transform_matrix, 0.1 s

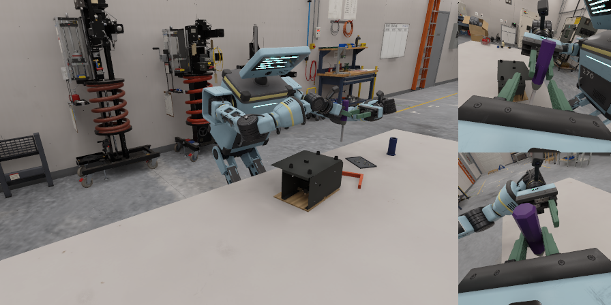R 557 174 309, 16 91 -38, 98 -18 0, 29. L 577 207 302, -23 -97 -9, -97 23 0, 57. Base. Camera 1378 -1003 624, -80 50 -35, 54 84 -4
right matrix: 0.068 0.984 0.164 0.557 0.371 -0.178 0.912 0.174 0.926 -0.001 -0.377 0.309; gripper: 0.029
left matrix: -0.022 -0.974 -0.227 0.577 -0.087 0.228 -0.970 0.207 0.996 -0.001 -0.089 0.302; gripper: 0.057
base: 0.000 0.000 0.000

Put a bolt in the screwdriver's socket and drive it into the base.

right matrix: 0.068 0.984 0.165 0.557 0.370 -0.178 0.912 0.174 0.927 -0.001 -0.376 0.310; gripper: 0.000
left matrix: -0.067 -0.974 -0.218 0.571 -0.301 0.228 -0.926 0.226 0.951 0.004 -0.309 0.272; gripper: 0.075
